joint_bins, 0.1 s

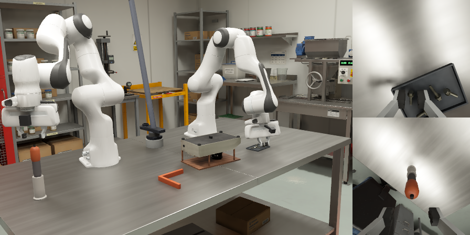R joints -2 -25 -61 145 -29 52 4, 258 -745 1006, 0 0 -100, 71 71 0, 55. L joints -2 24 7 142 109 2 53, 469 388 785, 25 -11 -96, -38 -93 0, 18. Camera 1541 -1150 1297, -75 64 -19, 65 76 -3

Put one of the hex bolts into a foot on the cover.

128 128 128 128 128 128 128 176 129 129 127 127 130 128 126 59
